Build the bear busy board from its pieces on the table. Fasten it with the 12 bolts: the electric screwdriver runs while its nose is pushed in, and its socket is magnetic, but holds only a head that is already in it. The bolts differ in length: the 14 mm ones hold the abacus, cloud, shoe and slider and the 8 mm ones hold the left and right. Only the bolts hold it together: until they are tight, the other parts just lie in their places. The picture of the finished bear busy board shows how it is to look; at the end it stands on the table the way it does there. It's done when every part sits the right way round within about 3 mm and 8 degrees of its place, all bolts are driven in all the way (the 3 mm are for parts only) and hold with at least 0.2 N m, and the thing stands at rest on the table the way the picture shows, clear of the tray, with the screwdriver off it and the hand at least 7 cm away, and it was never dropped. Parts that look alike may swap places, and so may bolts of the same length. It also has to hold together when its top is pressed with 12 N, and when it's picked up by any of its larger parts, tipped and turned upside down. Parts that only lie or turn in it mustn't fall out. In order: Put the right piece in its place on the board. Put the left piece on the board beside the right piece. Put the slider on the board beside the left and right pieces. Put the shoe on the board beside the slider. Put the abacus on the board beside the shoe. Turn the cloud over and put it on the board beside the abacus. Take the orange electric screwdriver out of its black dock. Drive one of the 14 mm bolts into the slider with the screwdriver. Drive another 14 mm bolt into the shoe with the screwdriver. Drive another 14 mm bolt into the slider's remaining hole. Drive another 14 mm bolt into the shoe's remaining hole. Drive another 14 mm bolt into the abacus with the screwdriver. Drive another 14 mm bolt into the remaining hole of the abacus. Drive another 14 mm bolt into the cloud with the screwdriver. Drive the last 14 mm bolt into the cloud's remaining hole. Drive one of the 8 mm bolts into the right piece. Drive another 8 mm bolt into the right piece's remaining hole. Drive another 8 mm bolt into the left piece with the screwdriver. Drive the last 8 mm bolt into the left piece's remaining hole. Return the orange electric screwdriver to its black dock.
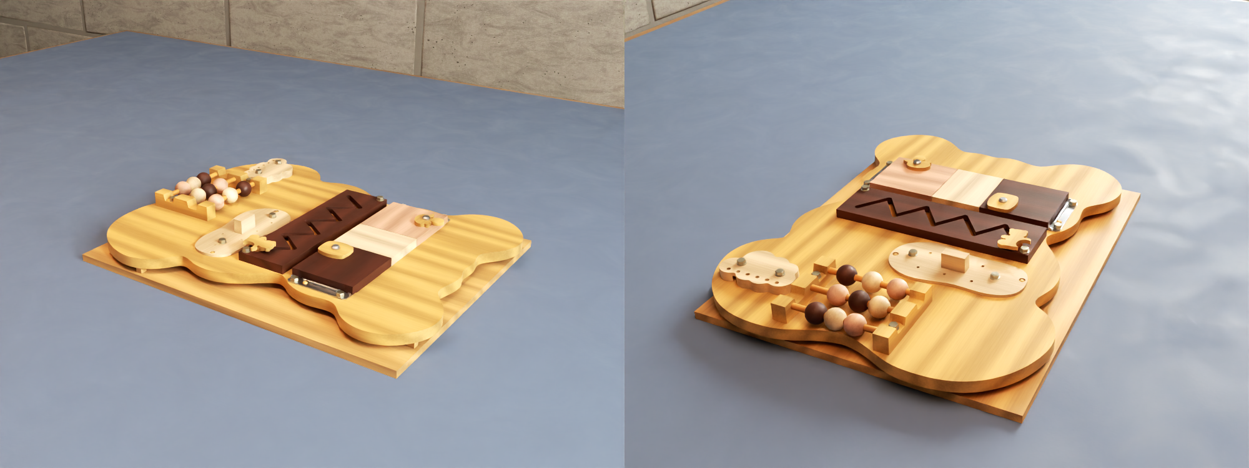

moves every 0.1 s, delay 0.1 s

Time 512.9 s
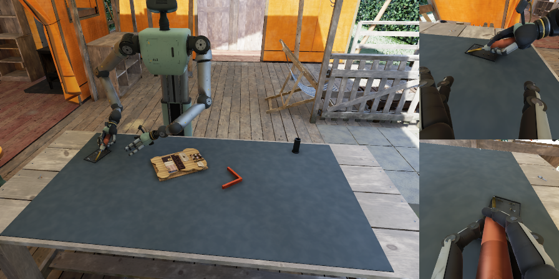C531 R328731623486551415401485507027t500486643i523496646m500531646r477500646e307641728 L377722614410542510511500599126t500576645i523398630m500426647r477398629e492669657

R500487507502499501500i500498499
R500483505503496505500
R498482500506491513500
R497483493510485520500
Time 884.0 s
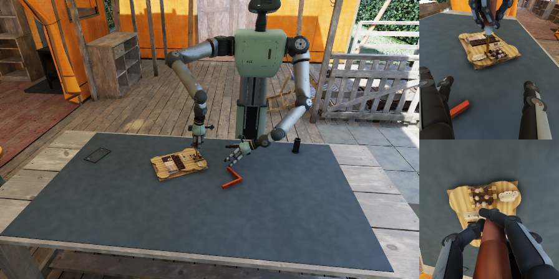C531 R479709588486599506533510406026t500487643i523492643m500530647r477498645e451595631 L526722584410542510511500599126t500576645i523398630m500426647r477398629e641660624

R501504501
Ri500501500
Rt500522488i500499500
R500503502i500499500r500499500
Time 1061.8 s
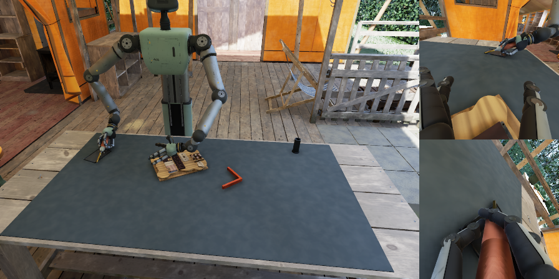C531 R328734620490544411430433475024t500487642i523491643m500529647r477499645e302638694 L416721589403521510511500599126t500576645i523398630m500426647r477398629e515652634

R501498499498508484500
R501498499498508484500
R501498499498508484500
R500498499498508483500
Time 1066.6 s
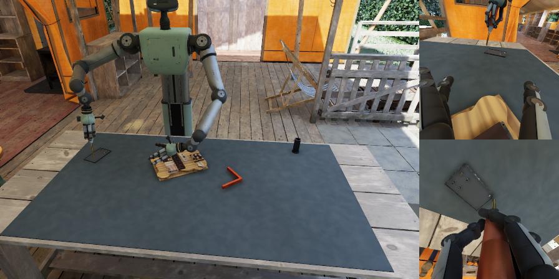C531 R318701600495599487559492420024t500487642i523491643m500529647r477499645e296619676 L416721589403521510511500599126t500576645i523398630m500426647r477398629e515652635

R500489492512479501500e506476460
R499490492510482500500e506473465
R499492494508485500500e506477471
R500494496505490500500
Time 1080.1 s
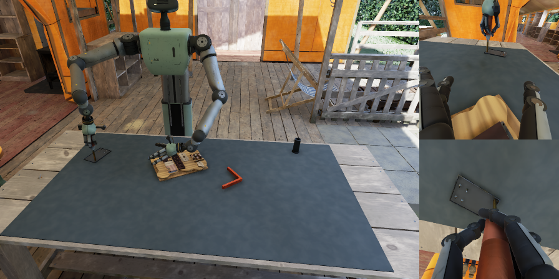C531 R320712599489599504522506403024t500487642i523491643m500529647r477498645e301606654 L416721589403521510511500599126t500576645i523398630m500426647r477398629e516653635

R504499496500504499500
R505499496500507499500
R506499497499507500500r500497499
R506499499499506500500
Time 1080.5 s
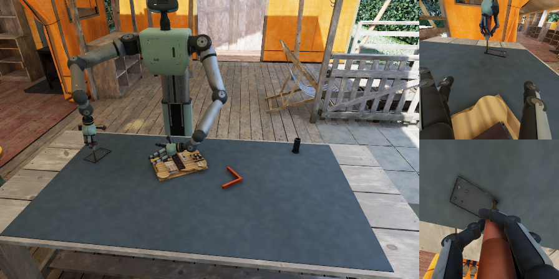C531 R321713597490599506516507401024t500487643i523491643m500529647r477498645e303607652 L416721589403521510511500599126t500576645i523398630m500426647r477398629e516652635

R506498499499504499500t500523487
hold
R503499500
hold
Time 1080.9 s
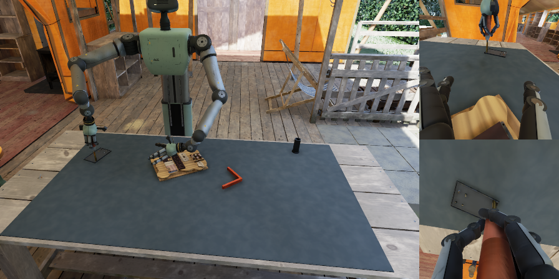C531 R322712597489599506511508401024t500487642i523491643m500529647r477498645e303607652 L416721589403521510511500599126t500576645i523398630m500426647r477398629e516653635

hold
hold
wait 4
R502498500498497499500
R501498500498493499500
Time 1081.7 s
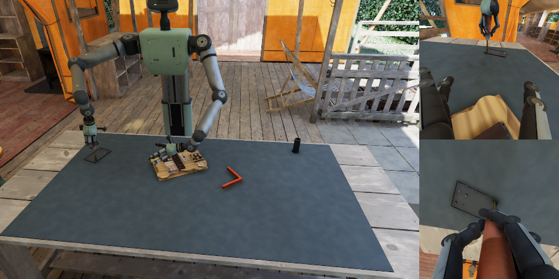C531 R322712597489599506511507401024t500487642i523491643m500529647r477498645e303607652 L416721589403521510511500599126t500576645i523398630m500426647r477398629e516653635

R500498499499488498500i500499499
R499497500499486499500
R498495500498487499500
R496492500499490499500i500499500
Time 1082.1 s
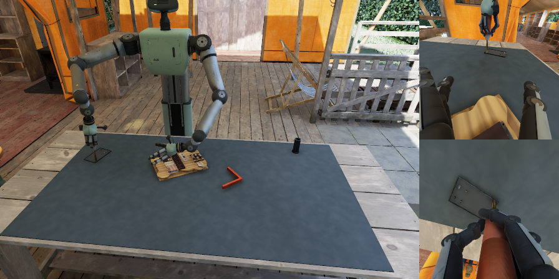C531 R322712597489599504528507404024t500487642i523491642m500529647r477498645e302606654 L416721589403521510511500599126t500576645i523398630m500426647r477398629e516653635

R493489501499495499500
R492488500499498500500
R493490500500499500500
R496493500
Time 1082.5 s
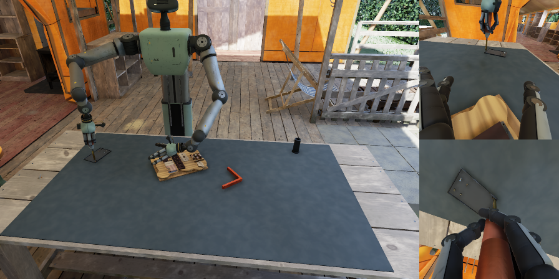C531 R319708597490599502536506407024t500487642i523491643m500529647r477498645e300604656 L416721589403521510511500599126t500576645i523398630m500426647r477398629e516653635

R499496500
hold
hold
hold
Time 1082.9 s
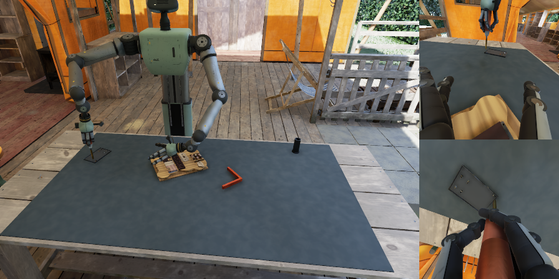C531 R318708596490599502536506407024t500487643i523491643m500529647r477499645e300604656 L416721589403521510511500599126t500576645i523398630m500426647r477398629e516653635

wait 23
Rt500523488
hold
Ri500498499
hold
hold
hold
hold
hold
hold
hold
hold
hold
hold
hold
hold
hold
R501497502499501500500
R502496504496504500500
R503496508493510499500e491496515
R504495514488517499500
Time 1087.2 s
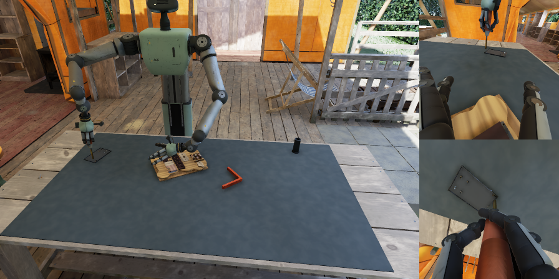C531 R318707597490600499531502405024t500487643i523491643m500529647r477499645e297603660 L416721589403521510511500599126t500576645i523398630m500426647r477398629e516652635

R506494519483523498500
R508495523479529495500
R508496524477531493500i500499499
R508499523477531491500
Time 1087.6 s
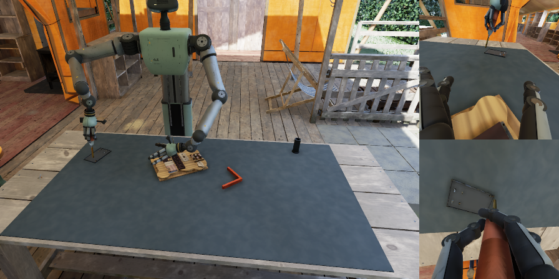C531 R320706605490597476493475403024t500487643i523491643m500529647r477498645e290601680 L416721589403521510511500599126t500576645i523398630m500426647r477398629e515652635

R508502522478529489500t500523487
R507505520479526487500
R507506520480523487500
R506508520481521486500
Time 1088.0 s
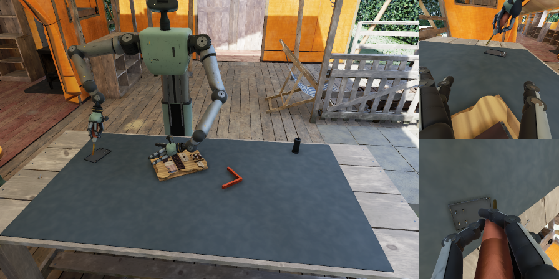C531 R323708613490586451449453428024t500487643i523491642m500529647r477498645e287599696 L416721589403521510511500599126t500576645i523398630m500426647r477398629e515652635

R505510519482520485500
R506512519481519484500
R506514520480519482500
R506518521480519480500e509537488
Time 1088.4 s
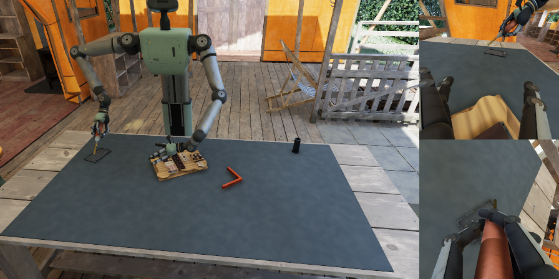C531 R326712621491572432420453462024t500487643i523491642m500529647r477498645e288605699 L416721589403521510511500599126t500576645i523398630m500426647r477398629e515652635

R507523521479519477500
R508525520479517476500i500500501
R508523518483513481500
R507518513488508487500
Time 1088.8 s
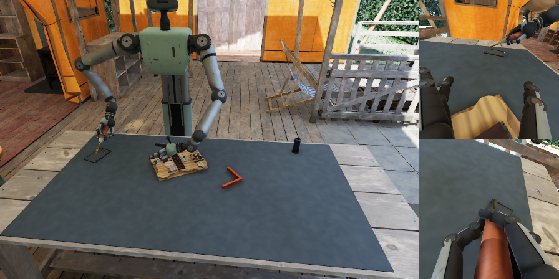C531 R328722629491553415402478497024t500487643i523491643m500529647r477498645e295626695 L416721589403521510511500599126t500576645i523398630m500426647r477398629e515652634

R504512506493504493500i500499499e512522505
R502506502
R501502501500501500500
hold
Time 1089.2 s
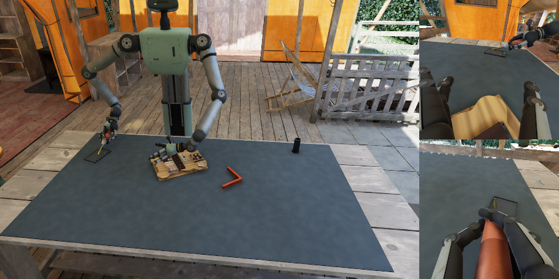C531 R330727631491546411401488504024t500487643i523491642m500529647r477498645e299632696 L416721589403521510511500599126t500576645i523398630m500426647r477398629e515652634

hold
hold
Ri500500501
R501498501
hold
Ri500499499
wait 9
Ri500501500
hold
hold
hold
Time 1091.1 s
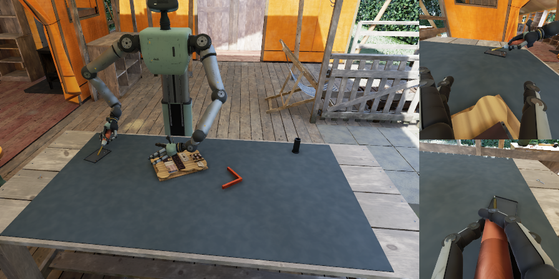C531 R330727631491546412401488504024t500487643i523491643m500529647r477498645e299632696 L416721589403521510511500599126t500576645i523398630m500426647r477398629e515652634

Ri500500501
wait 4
Ri500499499
hold
R500500499501500500500
R500501496
R499503493502499500500i500501500
R499504491503498499500
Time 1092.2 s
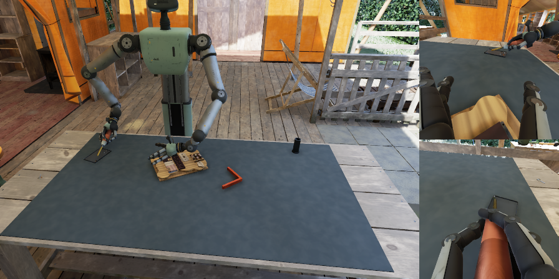C531 R329728629491547412401488504024t500487643i523491642m500529647r477498645e298631695 L416721589403521510511500599126t500576645i523398630m500426647r477398629e515652634

R498504492503499500500
R499504495i500500501
R500504497501500500500
R500503498
